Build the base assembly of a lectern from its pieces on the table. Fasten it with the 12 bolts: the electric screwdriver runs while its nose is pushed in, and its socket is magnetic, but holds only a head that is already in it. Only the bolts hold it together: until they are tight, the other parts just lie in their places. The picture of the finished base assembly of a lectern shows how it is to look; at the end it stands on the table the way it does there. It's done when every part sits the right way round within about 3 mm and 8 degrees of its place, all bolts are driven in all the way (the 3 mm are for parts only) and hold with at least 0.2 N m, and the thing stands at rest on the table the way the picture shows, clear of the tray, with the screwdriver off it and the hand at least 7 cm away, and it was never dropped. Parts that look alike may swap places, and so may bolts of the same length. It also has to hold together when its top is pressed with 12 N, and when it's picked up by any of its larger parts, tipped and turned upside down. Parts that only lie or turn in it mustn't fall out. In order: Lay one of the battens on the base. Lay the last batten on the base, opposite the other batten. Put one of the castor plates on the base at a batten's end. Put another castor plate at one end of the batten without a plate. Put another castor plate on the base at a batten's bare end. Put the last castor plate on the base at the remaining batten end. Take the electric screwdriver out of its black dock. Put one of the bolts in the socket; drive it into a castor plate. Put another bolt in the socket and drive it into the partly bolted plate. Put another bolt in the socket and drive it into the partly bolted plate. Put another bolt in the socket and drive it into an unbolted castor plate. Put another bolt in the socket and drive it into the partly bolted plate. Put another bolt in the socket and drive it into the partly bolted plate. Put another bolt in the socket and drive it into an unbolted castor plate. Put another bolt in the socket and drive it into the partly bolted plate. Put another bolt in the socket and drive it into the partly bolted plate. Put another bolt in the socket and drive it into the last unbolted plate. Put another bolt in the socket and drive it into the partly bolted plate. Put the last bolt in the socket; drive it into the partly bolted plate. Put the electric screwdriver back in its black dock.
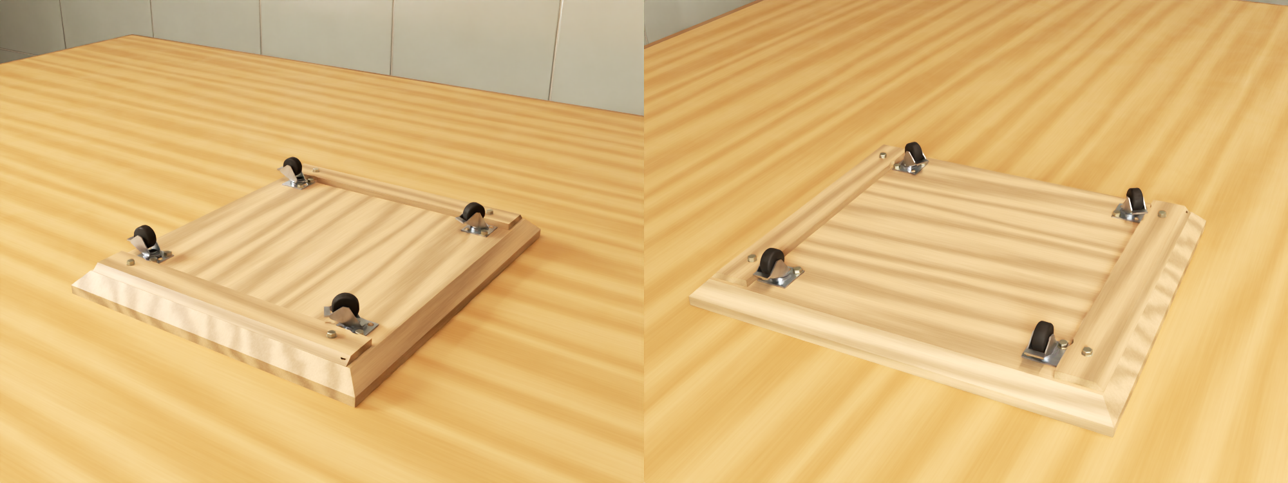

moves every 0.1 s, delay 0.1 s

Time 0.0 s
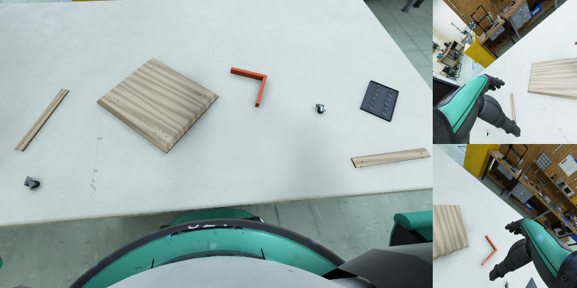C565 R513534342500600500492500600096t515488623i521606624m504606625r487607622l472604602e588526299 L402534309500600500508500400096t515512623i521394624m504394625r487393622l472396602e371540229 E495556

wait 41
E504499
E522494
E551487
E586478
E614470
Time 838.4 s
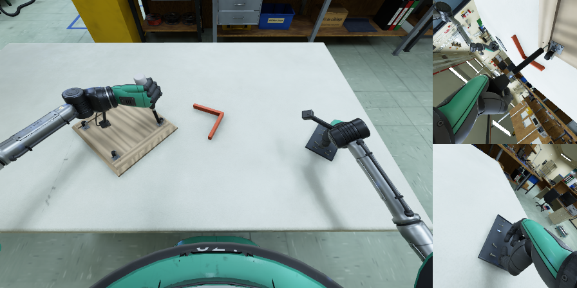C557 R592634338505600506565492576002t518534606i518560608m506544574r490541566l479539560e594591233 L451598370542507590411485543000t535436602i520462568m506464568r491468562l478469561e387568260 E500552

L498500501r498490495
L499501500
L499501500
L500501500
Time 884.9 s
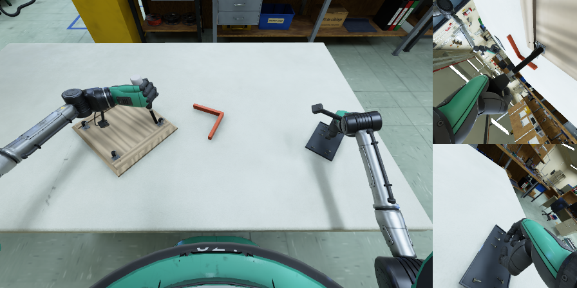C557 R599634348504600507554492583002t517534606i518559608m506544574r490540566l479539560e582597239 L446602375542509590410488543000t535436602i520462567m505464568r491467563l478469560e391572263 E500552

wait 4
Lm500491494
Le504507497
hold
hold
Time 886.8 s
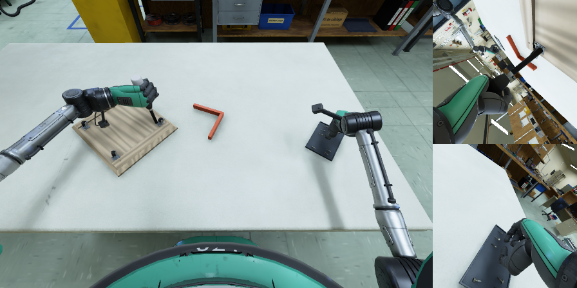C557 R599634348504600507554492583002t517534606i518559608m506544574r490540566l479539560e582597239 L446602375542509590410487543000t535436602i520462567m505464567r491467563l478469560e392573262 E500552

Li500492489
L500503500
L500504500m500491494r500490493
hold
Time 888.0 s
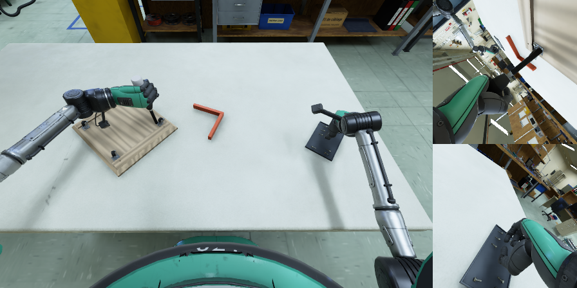C557 R599634348504600507553492585002t517534606i518559608m506544574r490540566l479539560e582597239 L446603375542509590410488543000t535436602i520462567m506464568r491467563l478469560e393574263 E500552

R493509504500493500500 L500504500
R494510504500494500500
R496508503500496500500
R498507501 L500504500
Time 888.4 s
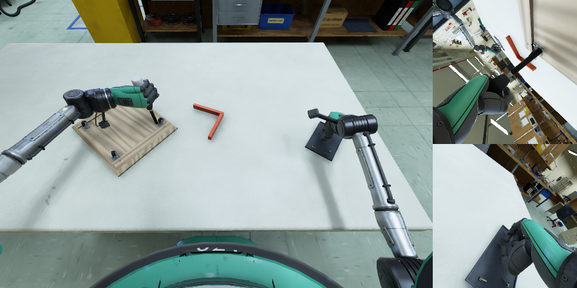C557 R596638350504600507545492589002t517534606i518559608m506544574r490540566l479539560e583597239 L446603375542509590410488543000t535436602i520462567m506464568r491467563l478469560e393574263 E500552

R499504501
hold
hold
R500500500
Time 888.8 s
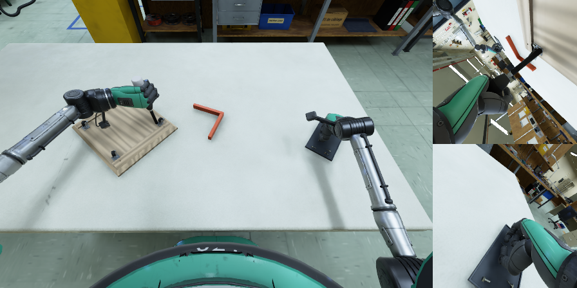C557 R596639350504600507544492589002t517534606i518559608m506544574r490540566l479539560e582597239 L446604375542509590410488543000t535436602i520462567m506464568r491467563l478469560e393574263 E500552

L500504500
Lm500492493
Lr499491493
R500501500
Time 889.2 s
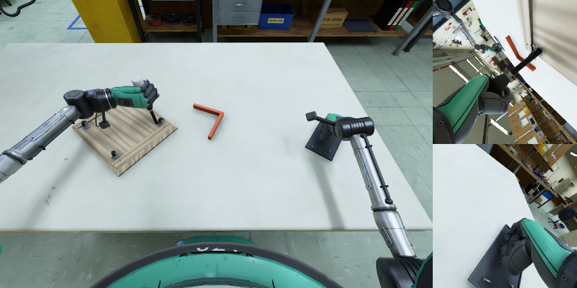C557 R596639350504600507544492589002t517534606i518559608m506544574r490540566l479539560e582597239 L446604375542509590410488543000t535436602i520462567m506464567r491467563l478469560e393574263 E500552

R500502500 L500504499l500492489
R500503501 Li501492489
R500503501
R499503501 L500504500
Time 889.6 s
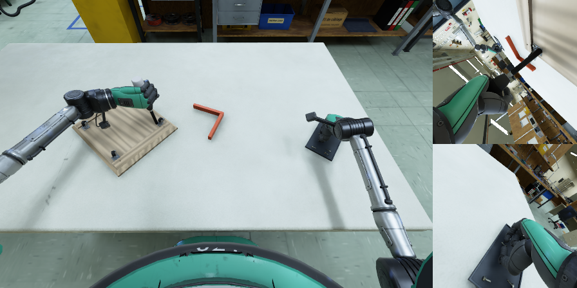C557 R596640350504600507544492589002t517534606i518559608m506544574r490540566l479539560e582597239 L446604375542509590410487543000t535436602i520462567m506464567r491467563l478469561e393574263 E500552

R499503500
R500504500
L500504500m499491494
Rt501500501i500499500
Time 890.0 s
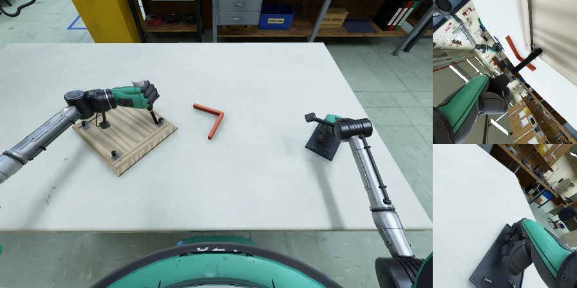C557 R596641350504600507544492589001t517535605i518559608m506544574r490540566l479539560e582597240 L446604375542509590410488543000t535436602i520462567m506464567r491467563l478469561e393574263 E500552

Rt501503500i501497499m500500499r500500499l500500498 L500505500
Rt501505499i501495498m500500497r500500497
Rt501505498i501495497l501500497 Lr500491492
Rt500504499i500496498m500500497r500500497 Ll501492488
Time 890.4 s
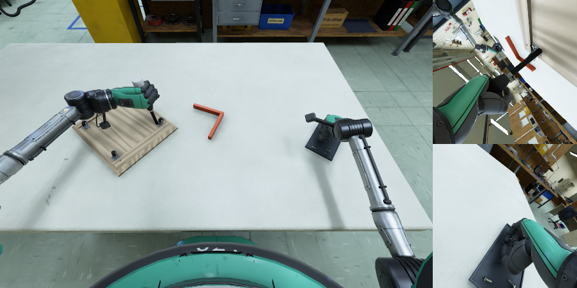C557 R596641350504600507544492589000t518538604i519556606m506544572r490540564l479539558e582597239 L446604375541509591410488542000t535436602i520462567m505464567r491468563l478469560e393574263 E500552

Rm500500497r500500497l501500497 Li500492489
Rt500502500m500500497r500500497
R500503500t500503499i500497499m500500497r500500497l500500498 Lm500492493
Rm500500497r500500497l500500498
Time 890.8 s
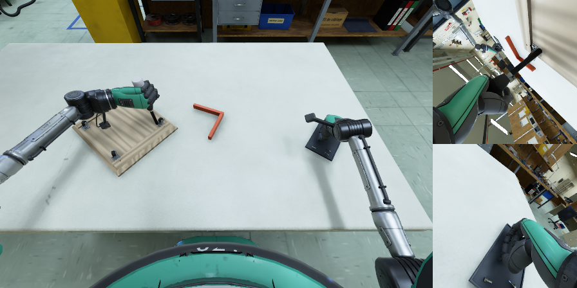C557 R596641350504600508544491589000t518540604i519554606m506544568r490540561l479539555e582597239 L446604375542509591410488542000t535436602i520462567m505464568r491468562l478469561e393574263 E500552

R500504499m500500497l500500498 L500505500r498490494
Ri500496499m500500497r500501497l500501498
Rl500501498
Rm500501498
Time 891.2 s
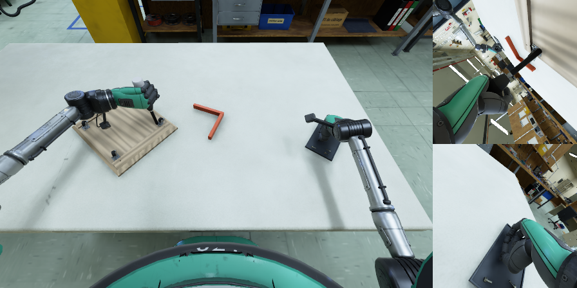C557 R596641350504600508544491589000t518541604i519554606m506544564r490540558l479540552e582597239 L446604375542509590410488543000t535436602i520462567m505464567r491467563l478469561e393574263 E500552

Ri501496499r499501499l500501499
Rt501504499m500501499
Rr499502499l500501499 Lm500491494
Rt500504499
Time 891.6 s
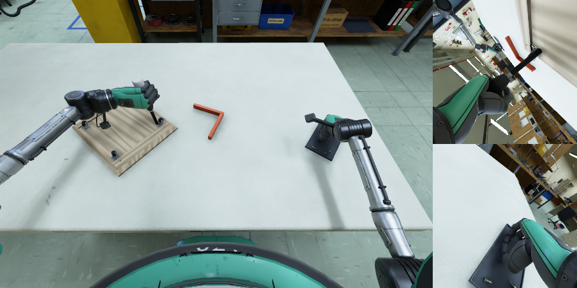C557 R596641350504600508544491589000t518540605i520554606m506545563r490541556l478541551e582597239 L446604375542509590410488543000t535436602i520462567m505464567r491467563l478469561e393574263 E500552

Ri500496498
hold
hold
hold
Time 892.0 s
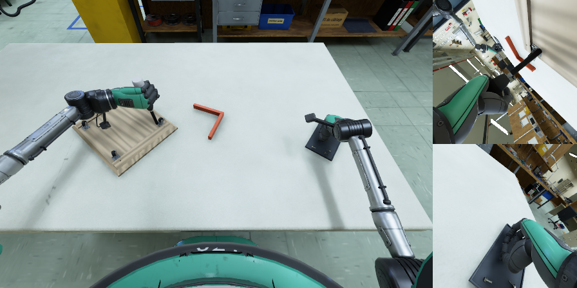C557 R596641350504600508544491589000t518541605i519554606m506545563r490543556l478542551e582597239 L446604375542509590410488543000t535436602i520462567m505464568r491467563l478469561e393574263 E500552

Re481507502
R500504500 L500503500
R499501500 L500495500i501492489l500492488
R500498499 L501487500
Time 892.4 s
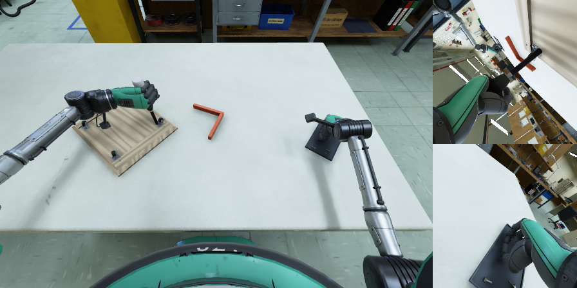C557 R596641350504600508544491589000t518541605i519554607m506545563r490543556l478542551e577599240 L446604375542509590410488543000t535436602i520462567m505464568r491467563l478469561e393574263 E500552

R500495499 L501489500
R501492500 Lm500492493
R501494500
hold
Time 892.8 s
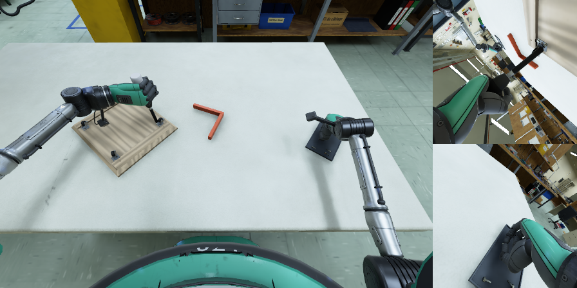C557 R596639350504600507544492589000t518541605i519554607m506545563r490543556l478542551e578599240 L446601375542508591410487542000t535436602i520462567m506464567r491467563l478469561e392573262 E500552

hold
hold
hold
Li500492489
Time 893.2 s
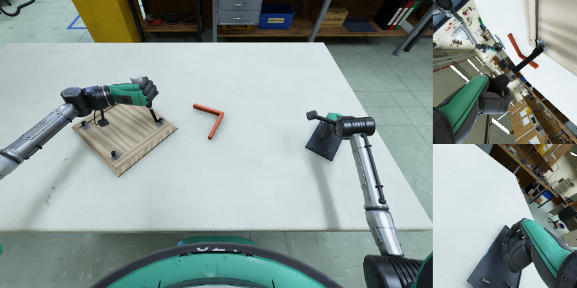C557 R596639350504600507544492589000t518541605i519554607m506545563r490543556l478542551e578599240 L446601375542508591410488542000t535436602i520462567m506464567r491467563l478469560e392573262 E500552

L500498499
L500495499
L499492500
L499489500
L499488499l501492488
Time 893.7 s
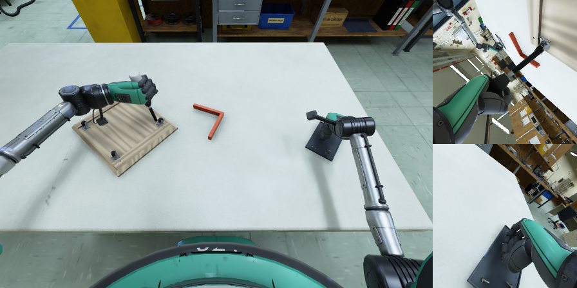C557 R596639350504600507544492589000t518541605i519554607m506545563r490543556l478542551e578599240 L446598375542508591410488542000t535436602i520462567m506464567r491467563l478469560e391572261 E500552

L499487499
L499488500
L499490500
L499494500r499491493
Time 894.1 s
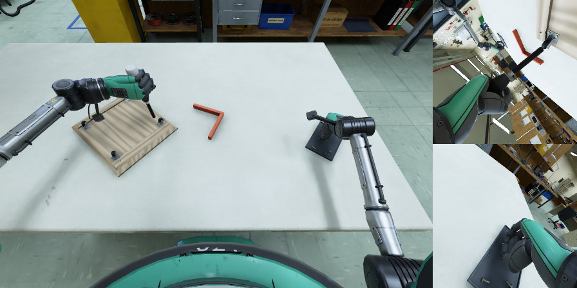C557 R596639350504600507544492589000t518541605i519554607m506545563r490543556l478542551e578599240 L446593374542508591410488542000t535436602i520462567m506464567r491467563l478469561e389570261 E500552

hold
Rt501503498
Ri501495497
hold
